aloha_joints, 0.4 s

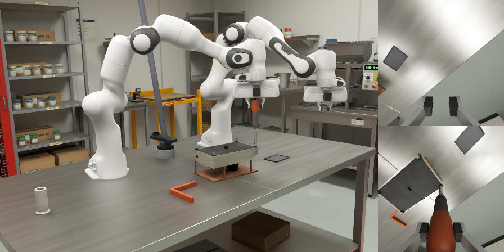R joints 28 22 24 95 -10 65 98, 497 131 1063, 0 0 -100, 69 72 0, 34. L joints 7 10 -25 120 5 51 -67, 599 535 1010, 0 0 -100, 71 71 0, 24. Camera 1541 -1150 1297, -75 64 -19, 65 76 -3
[0.115, 0.168, -0.441, 2.096, 0.093, 0.897, -1.167, 0.30, 0.485, 0.385, 0.418, 1.657, -0.171, 1.136, 1.713, 0.43]

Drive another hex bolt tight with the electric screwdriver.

[0.115, 0.168, -0.441, 2.095, 0.093, 0.898, -1.167, 0.30, 0.485, 0.385, 0.417, 1.664, -0.172, 1.129, 1.715, 0.00]
